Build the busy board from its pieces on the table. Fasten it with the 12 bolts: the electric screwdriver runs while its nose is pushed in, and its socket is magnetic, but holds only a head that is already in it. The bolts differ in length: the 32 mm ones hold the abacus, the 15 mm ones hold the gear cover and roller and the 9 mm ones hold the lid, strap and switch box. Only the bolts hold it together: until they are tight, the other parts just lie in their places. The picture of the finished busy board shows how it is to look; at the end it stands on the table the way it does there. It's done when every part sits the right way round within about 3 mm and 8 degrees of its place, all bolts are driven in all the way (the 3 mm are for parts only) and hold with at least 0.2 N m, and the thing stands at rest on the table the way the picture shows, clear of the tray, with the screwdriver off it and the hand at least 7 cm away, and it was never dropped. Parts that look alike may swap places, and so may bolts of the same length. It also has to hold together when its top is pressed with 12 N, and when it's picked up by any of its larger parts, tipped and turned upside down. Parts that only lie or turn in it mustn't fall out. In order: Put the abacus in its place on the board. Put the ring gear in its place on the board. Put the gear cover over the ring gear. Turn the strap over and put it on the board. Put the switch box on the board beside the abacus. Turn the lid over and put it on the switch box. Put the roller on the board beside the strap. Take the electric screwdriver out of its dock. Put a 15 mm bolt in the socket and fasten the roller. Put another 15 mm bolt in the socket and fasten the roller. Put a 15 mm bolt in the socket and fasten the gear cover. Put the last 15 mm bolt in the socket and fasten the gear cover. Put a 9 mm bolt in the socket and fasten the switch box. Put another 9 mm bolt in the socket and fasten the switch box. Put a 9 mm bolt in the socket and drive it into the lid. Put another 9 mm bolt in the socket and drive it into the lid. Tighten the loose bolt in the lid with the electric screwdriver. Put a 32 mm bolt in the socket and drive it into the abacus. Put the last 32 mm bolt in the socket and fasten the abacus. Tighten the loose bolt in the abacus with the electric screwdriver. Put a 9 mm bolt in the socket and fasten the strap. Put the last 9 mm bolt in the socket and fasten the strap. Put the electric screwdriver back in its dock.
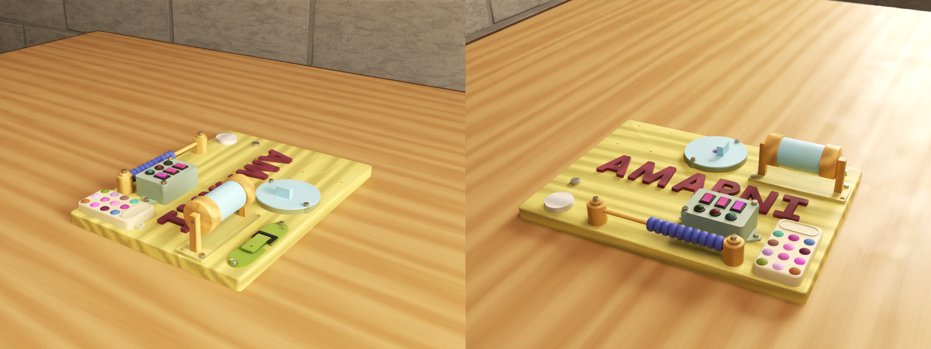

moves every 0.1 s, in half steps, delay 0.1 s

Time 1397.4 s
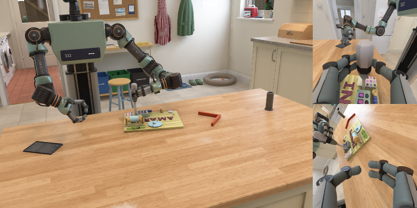C520 R407631569577557528481562424014t500484630i512515631m488515631e338617627 L466618613404521482482502598027t500522644i512477647m488478646e489604694

hold
hold
hold
hold
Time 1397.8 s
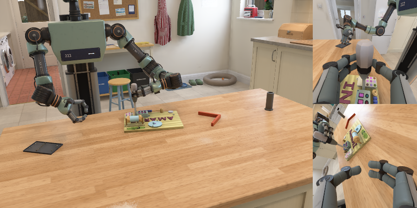C520 R407631569577557528481562424014t500484630i512515631m488515631e338617627 L466618613404521482482502598027t500522644i512477647m488478646e489604694

hold
L499506502
hold
hold
